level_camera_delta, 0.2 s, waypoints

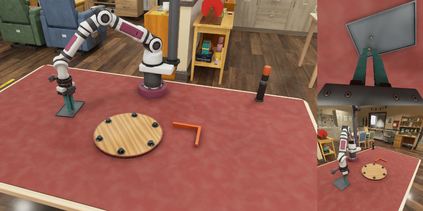R -431 695 1042, 1 100 0, 51 0 86, 12. Camera 724, 1 54 84, 100 -1 0

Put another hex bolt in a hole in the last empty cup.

R500505500500501502500
